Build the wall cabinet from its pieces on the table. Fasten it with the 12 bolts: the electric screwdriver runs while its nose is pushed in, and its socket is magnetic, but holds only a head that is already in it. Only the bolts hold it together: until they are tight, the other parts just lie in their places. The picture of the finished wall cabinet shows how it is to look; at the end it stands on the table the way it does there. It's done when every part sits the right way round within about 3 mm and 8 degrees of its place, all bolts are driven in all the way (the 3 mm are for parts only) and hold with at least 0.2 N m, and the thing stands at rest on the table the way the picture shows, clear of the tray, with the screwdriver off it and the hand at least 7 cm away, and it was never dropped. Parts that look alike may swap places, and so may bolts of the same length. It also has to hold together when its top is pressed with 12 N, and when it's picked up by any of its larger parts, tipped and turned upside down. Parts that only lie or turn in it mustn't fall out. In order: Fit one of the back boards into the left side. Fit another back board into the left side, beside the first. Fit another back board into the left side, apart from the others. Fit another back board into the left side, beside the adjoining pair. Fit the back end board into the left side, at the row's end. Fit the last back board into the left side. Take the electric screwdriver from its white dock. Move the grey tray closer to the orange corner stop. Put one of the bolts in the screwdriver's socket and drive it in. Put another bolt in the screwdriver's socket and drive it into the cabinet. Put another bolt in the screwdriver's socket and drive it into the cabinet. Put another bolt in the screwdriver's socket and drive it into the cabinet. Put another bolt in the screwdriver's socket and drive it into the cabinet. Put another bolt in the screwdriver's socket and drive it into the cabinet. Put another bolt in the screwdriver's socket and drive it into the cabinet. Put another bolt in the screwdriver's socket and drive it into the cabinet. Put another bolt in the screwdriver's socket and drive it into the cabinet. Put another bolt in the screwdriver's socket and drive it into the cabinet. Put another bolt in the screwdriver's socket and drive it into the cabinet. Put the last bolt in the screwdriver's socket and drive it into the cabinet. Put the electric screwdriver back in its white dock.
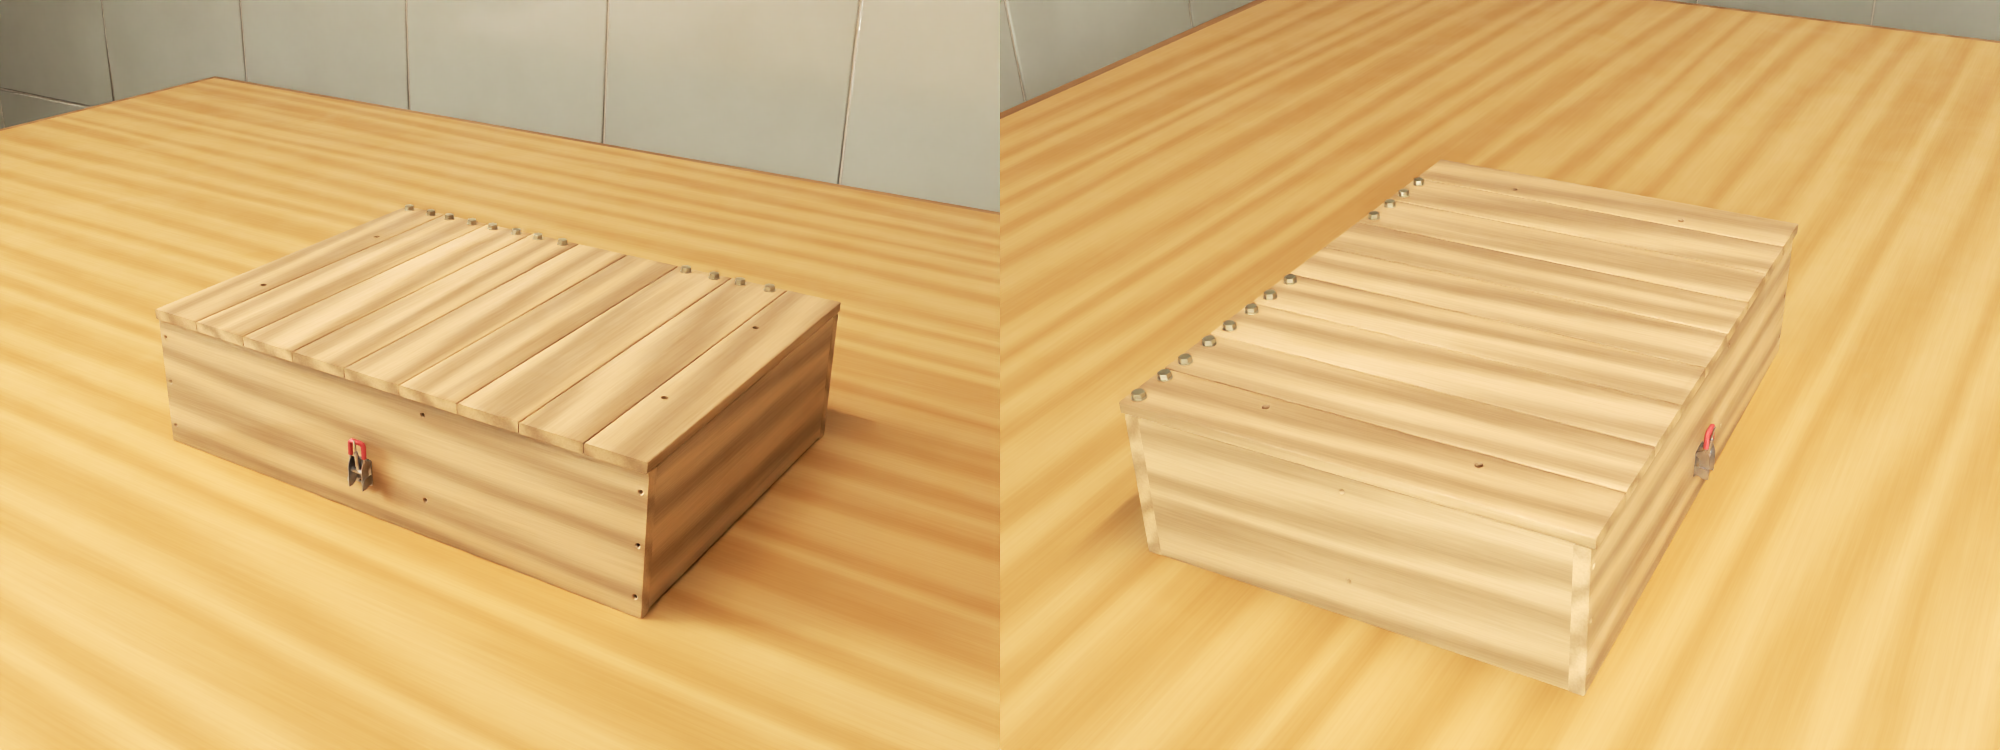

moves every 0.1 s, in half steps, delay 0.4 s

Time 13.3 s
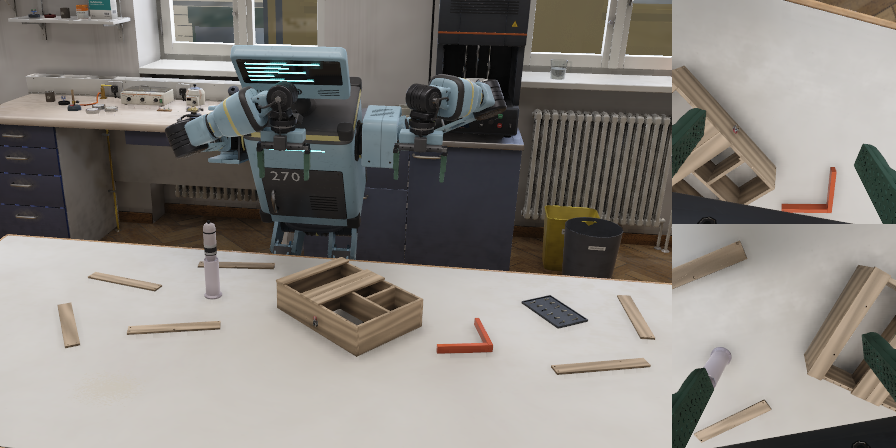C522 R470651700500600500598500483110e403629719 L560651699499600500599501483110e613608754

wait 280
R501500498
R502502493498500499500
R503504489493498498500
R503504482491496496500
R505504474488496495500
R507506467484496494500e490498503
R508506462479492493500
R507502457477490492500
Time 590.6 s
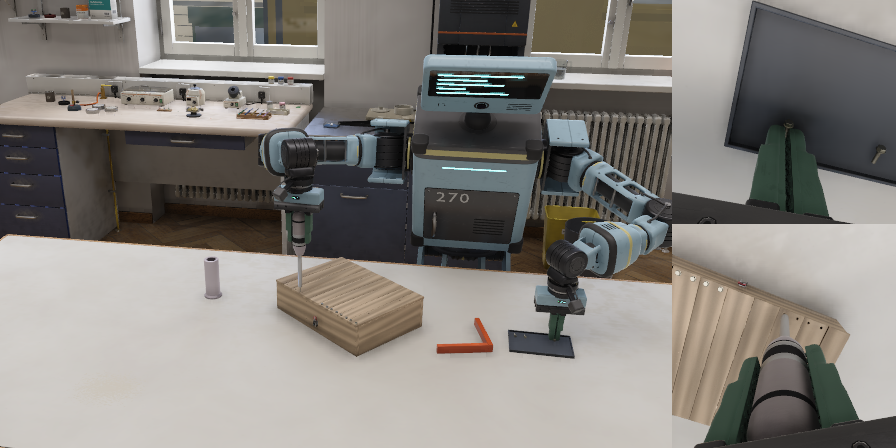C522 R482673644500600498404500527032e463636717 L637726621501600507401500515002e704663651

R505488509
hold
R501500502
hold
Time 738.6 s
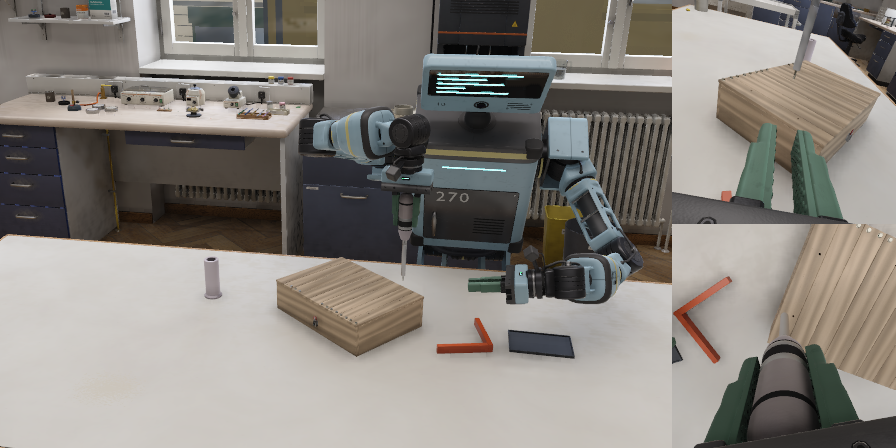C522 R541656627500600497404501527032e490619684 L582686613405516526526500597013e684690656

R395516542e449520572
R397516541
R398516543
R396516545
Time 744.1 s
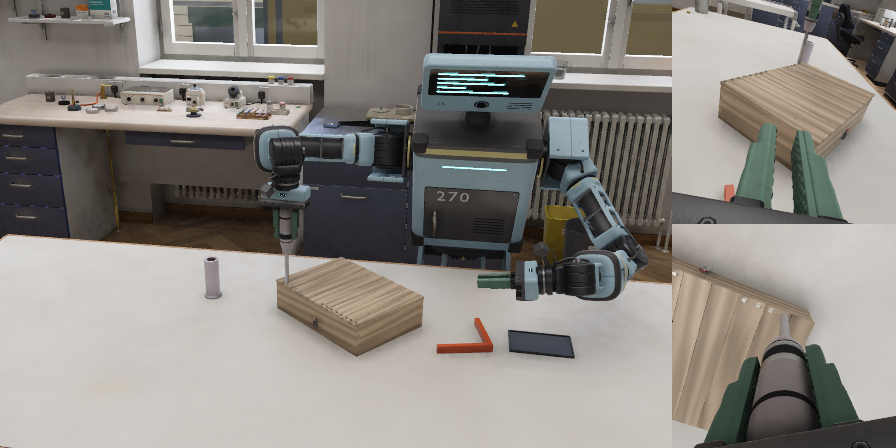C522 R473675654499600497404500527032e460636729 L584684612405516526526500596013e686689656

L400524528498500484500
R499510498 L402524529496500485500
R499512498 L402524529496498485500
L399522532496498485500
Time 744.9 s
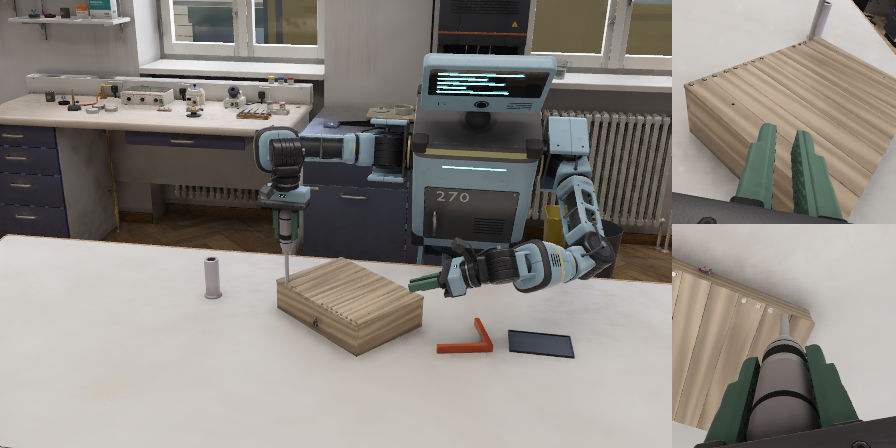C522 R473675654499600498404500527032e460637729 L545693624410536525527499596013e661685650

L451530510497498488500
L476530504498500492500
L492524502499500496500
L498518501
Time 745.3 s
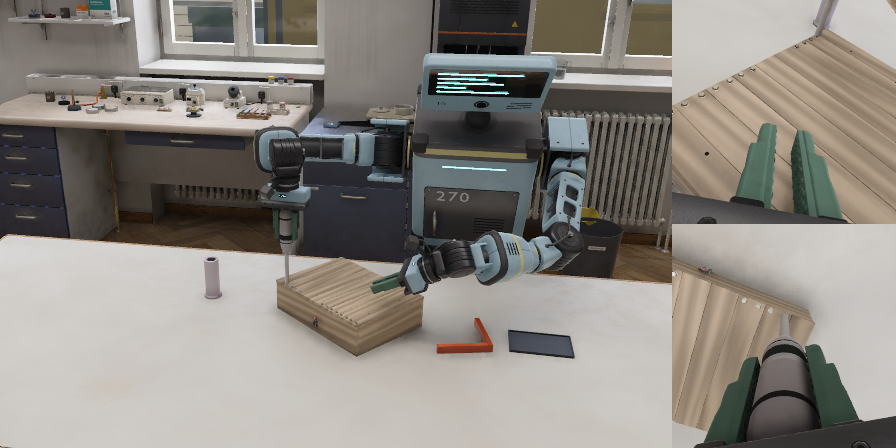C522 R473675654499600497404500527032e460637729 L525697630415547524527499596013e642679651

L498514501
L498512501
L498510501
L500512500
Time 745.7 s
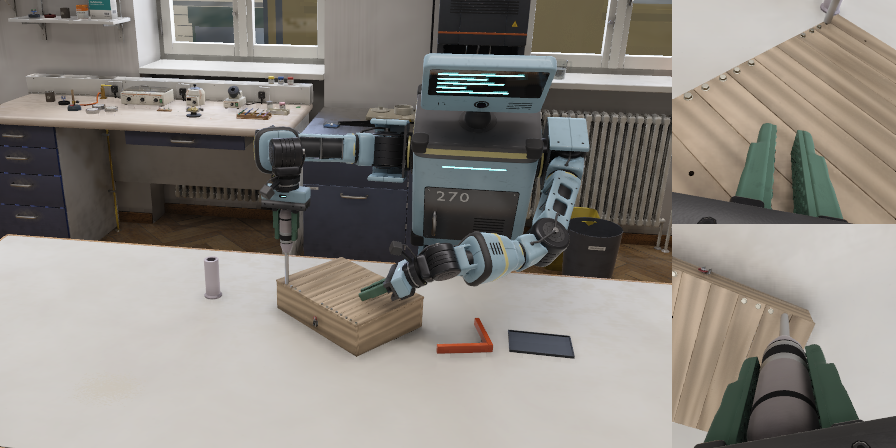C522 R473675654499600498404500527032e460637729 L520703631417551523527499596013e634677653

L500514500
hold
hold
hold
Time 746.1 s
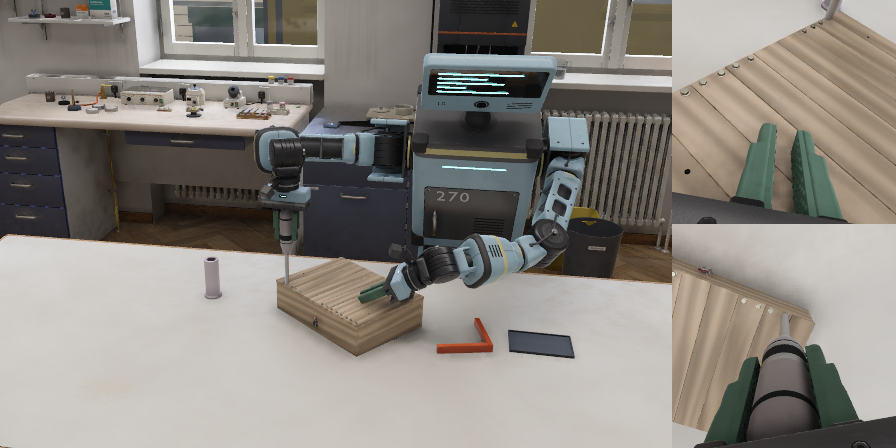C522 R473675654499600497404500527032e460637729 L519704631417550523527500596013e633678654

hold
hold
hold
hold
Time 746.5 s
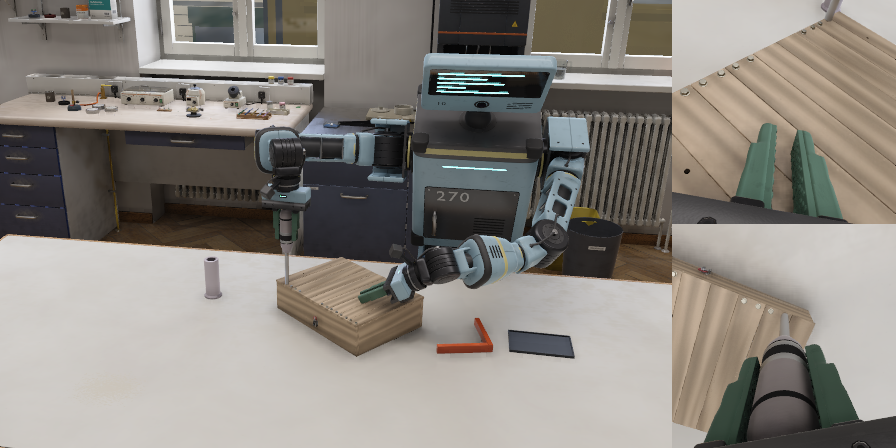C522 R474675654499600497404500527032e460637729 L519704631416550523527500596013e634678654

hold
hold
hold
hold
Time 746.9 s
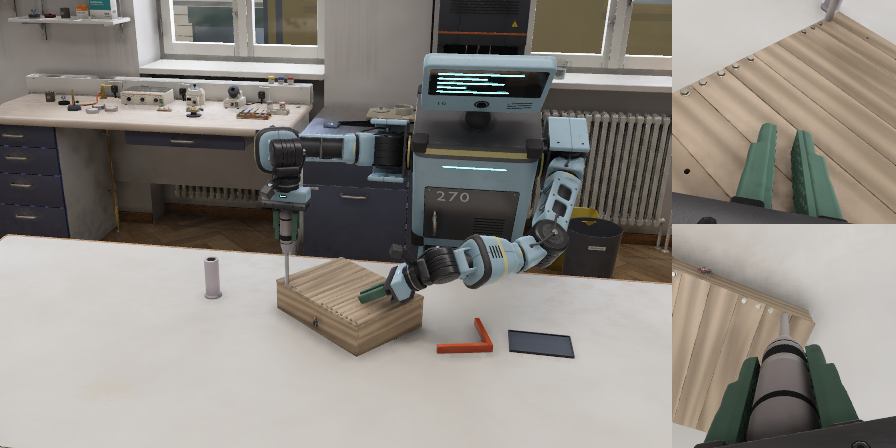C522 R474675654499600497404500527032e460637729 L519704631416550523526500596013e634678654

hold
hold
hold
hold
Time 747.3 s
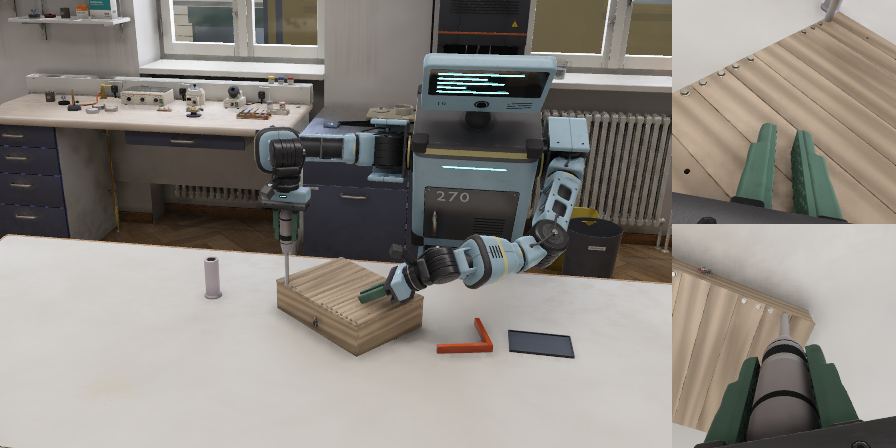C522 R473675654499600497404500527032e460637729 L519704631416550523527500596013e634678654

hold
hold
hold
hold
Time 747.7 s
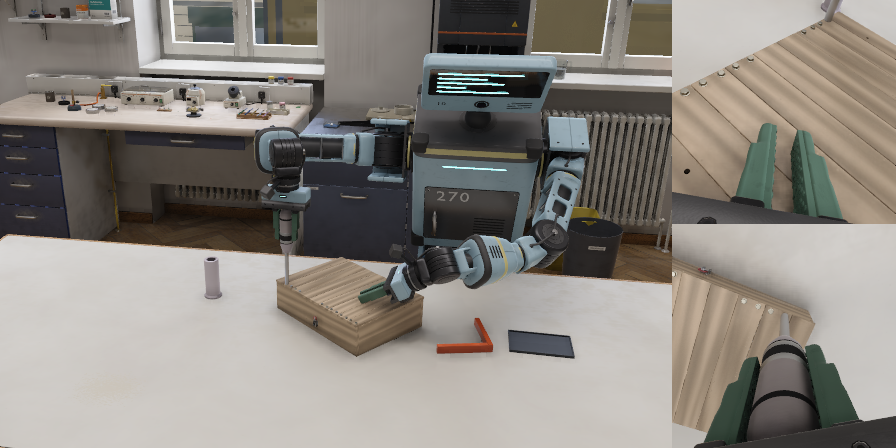C522 R473675654499600497404500526032e460637729 L519704631416550523527500596013e634678654

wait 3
R499502498e501492502
R499490498
R499472498
R498444499
R498428501 L502512499
R500428500 L502510499
R500444500 L504504499
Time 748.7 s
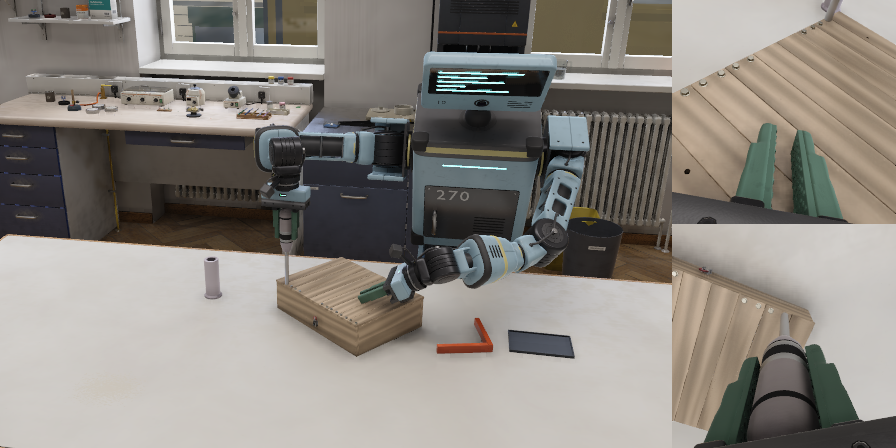C522 R473675654499600498404500527032e460635729 L519704631417550523527500596013e633678654

R500472500 L506494498
L511478495
R500498500 L521456494
R500498500 L537442490
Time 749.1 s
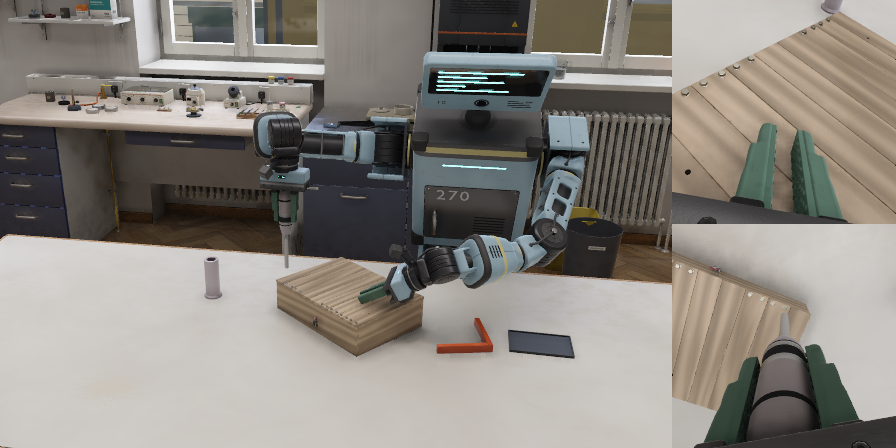C522 R473661654500600497404501527032e461632727 L519704631417550523527500596013e633678654

L546434487
L544436488
L533454491
L519474495
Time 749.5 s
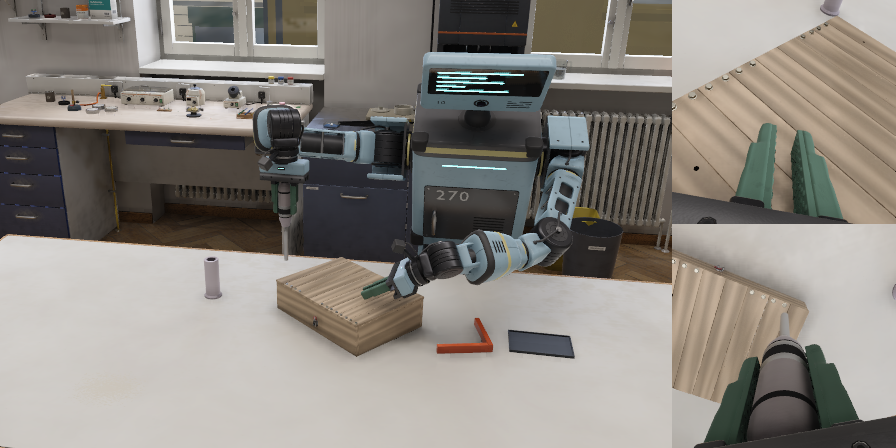C522 R473658654500600497404501527032e461631726 L522700630417551523526499596013e637676652

hold
L502498499
hold
hold
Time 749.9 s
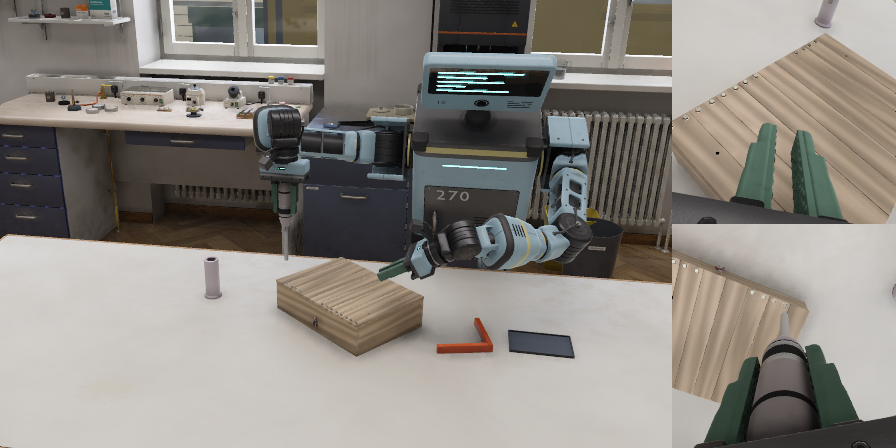C522 R473658654500600497404501526032e461631726 L531687628417551523526500596013e645671647

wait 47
B498499500
B489496500
B474491500
B460486501
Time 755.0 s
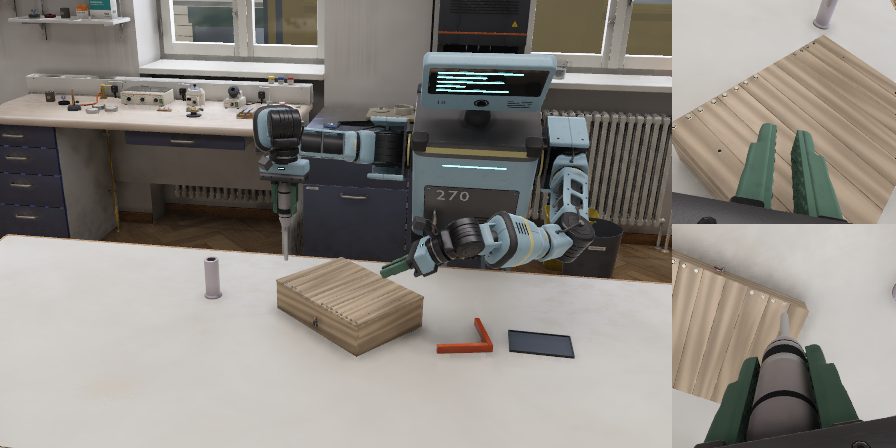C522 R473658654500600497404501526032e461631726 L532686627417551523527499596013e646671647

B452483501
B452483501
B459485500
B471489500
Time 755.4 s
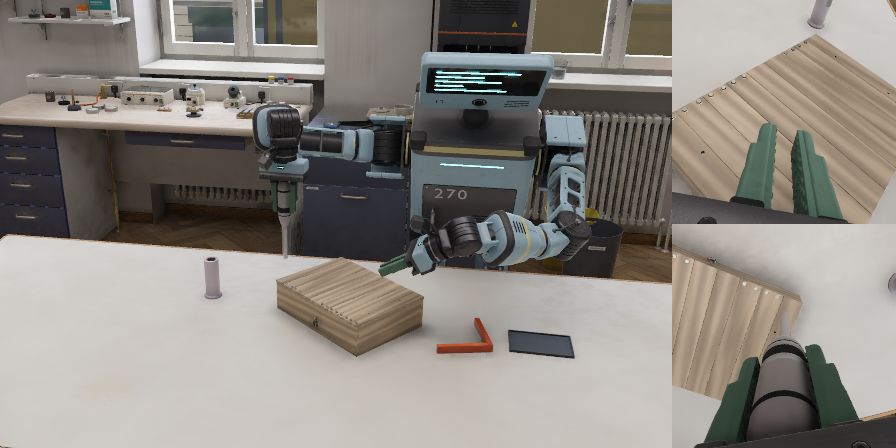C522 R472658660500600498404500526032e460631731 L531686634417551523527499596013e645671652

B487495500
hold
hold
hold
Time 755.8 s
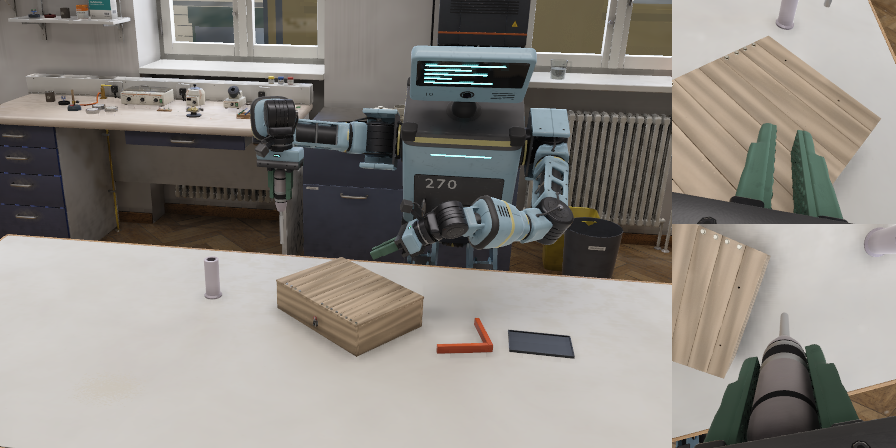C522 R469658682500600497404501526032e457631752 L527686656417551523526500596013e642671673

hold
hold
hold
hold
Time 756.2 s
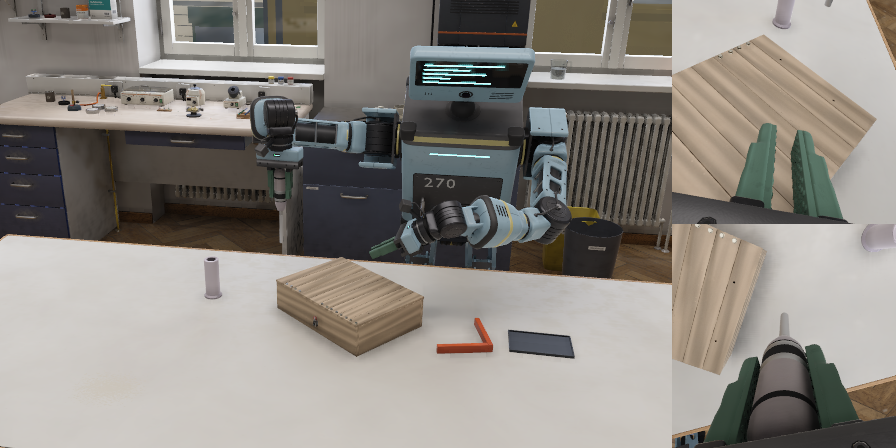C522 R469658683500600498403500526032e456631755 L527686656417551523526499596013e642671676

hold
hold
hold
hold
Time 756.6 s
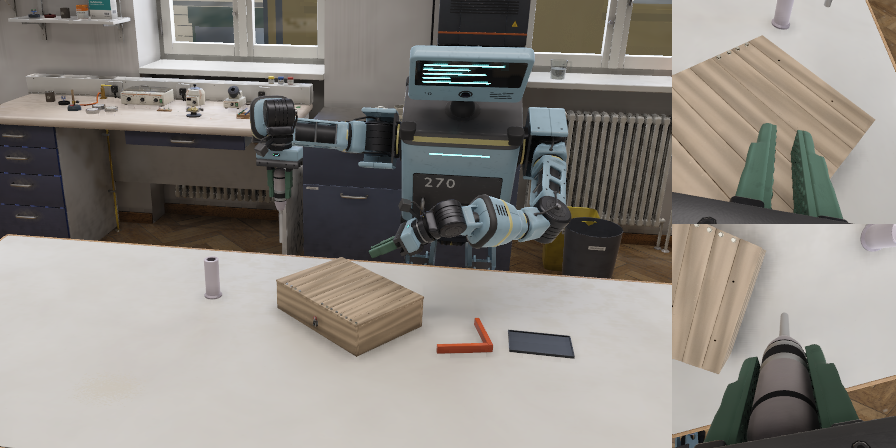C522 R468658683500600497404501526032e456631755 L527686657417551523526499596013e642671676

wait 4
R496498499 L506500500499500498500
R483498499 L521498502500500494500
R462500498 L544496502501498487540
R434502495 L574494504500496477540
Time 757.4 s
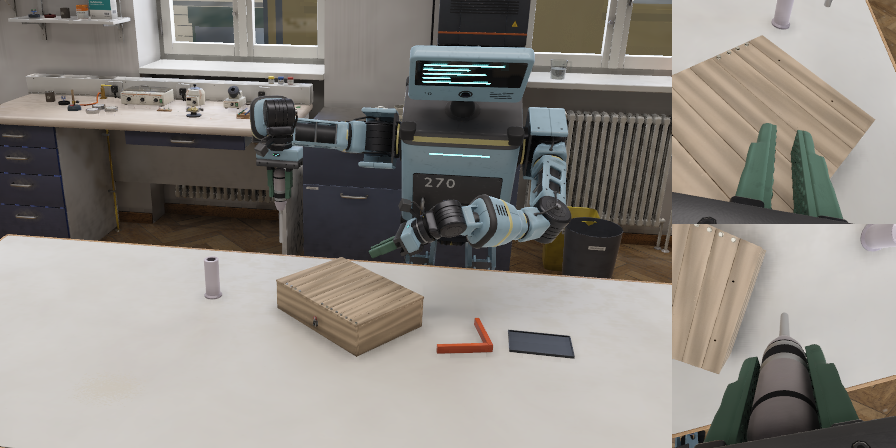C522 R468658683500600497404501526032e456631755 L527686657417551523526499596013e642671676

R411502494 L599494506498494469540
R396502493 L614494508499494465540
R392502493 L619496510499494465500
R390502491 L621494510499494467500
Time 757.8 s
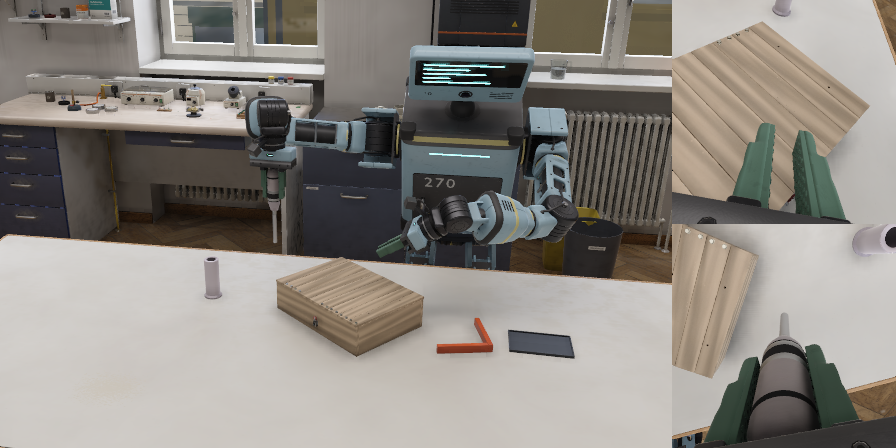C522 R462658683500600497403501526032e456631755 L534685657421557522525497597023e646669675

R393502490 L623494509499494467500
R407504493 L623492509499494467500
R428508495 L622490507498492469500
R458512497 L620490506498492471500
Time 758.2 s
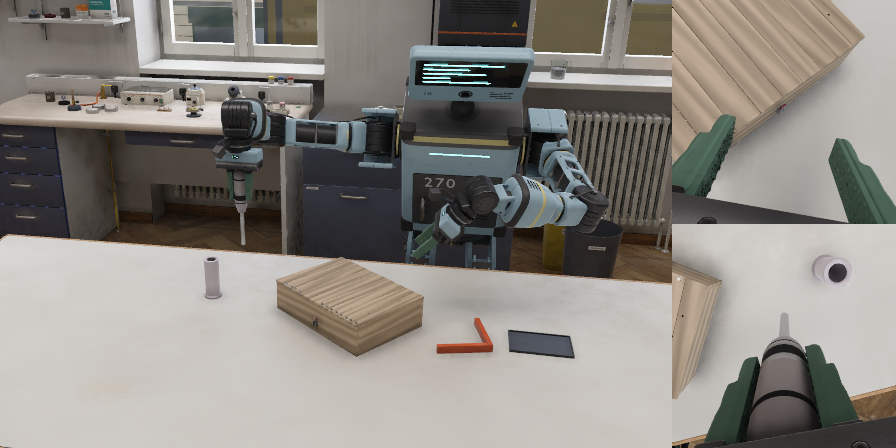C522 R440659681501600497404501526032e457631753 L558684659436575517519494598070e663661671

R481514499 L620490506498492471500
R494512500 L618490507499492473500e571466524
R500508500 L616488507499492475500
L619488509499490475500
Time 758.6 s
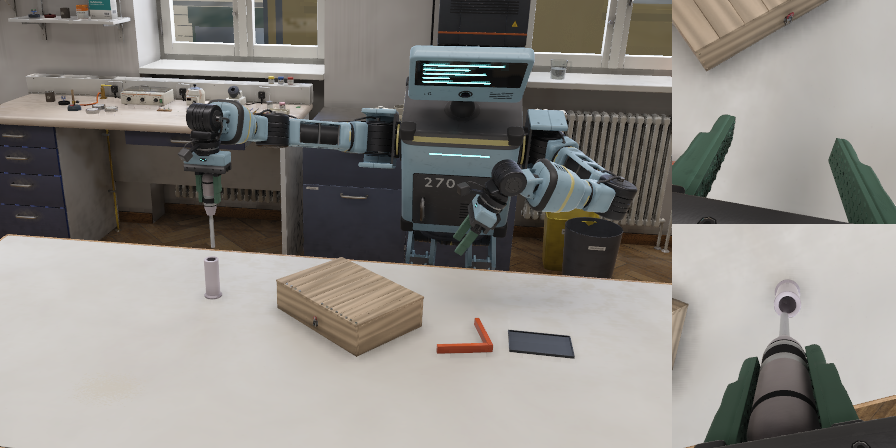C522 R422661680501600497404501526032e460630745 L585682660453588512511492599070e680654672

R502500499 L619490510498490478500
L621488508498492478500
L620486506498492480500
L619484509499490482500
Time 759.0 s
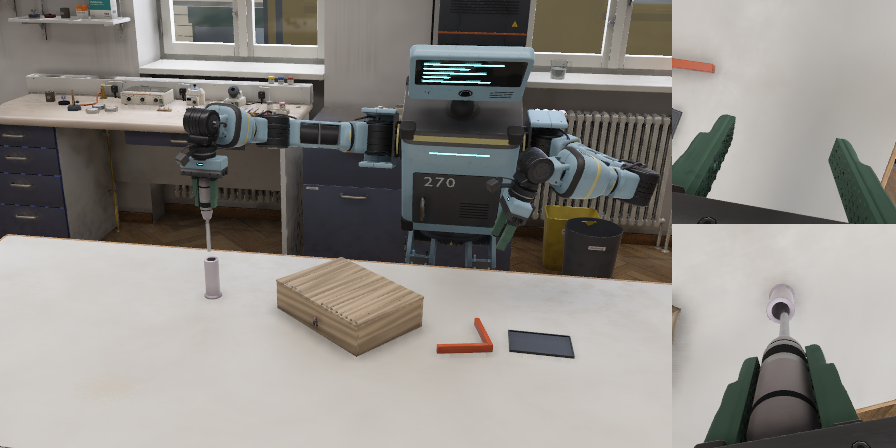C522 R421664680500600497404501526032e460630744 L610680662470595508503492600070e696647677

L619484510497490482500e569482562
L619484510498490484500
L615486510498490486500
L612488508499492488500
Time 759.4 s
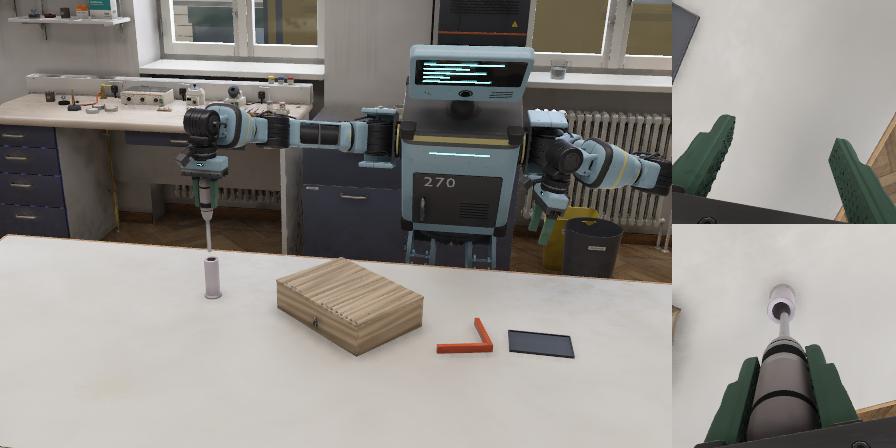C522 R421664680500600497404501526032e460630744 L636677663484599504495495600070e712644687

L602486507499492490500
L574490506500494492500
L543494505498496494500
L518498503
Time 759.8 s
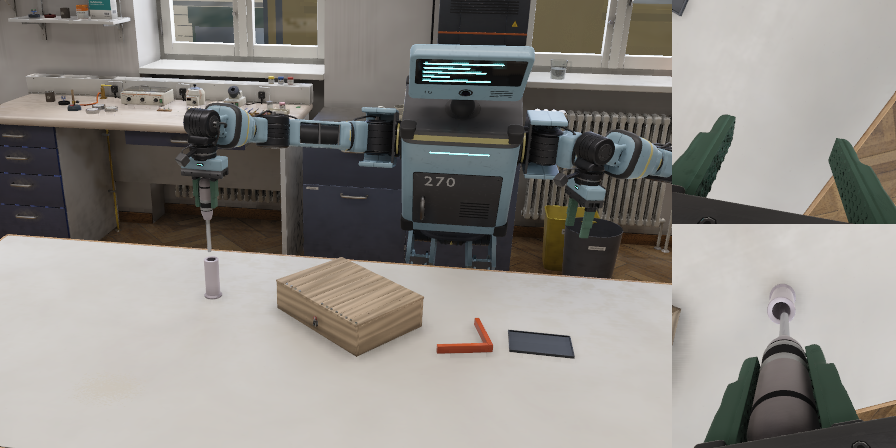C522 R421664680500600497404501526032e460630744 L661674665494600501487498599070e726641701

hold
L500500500
hold
hold
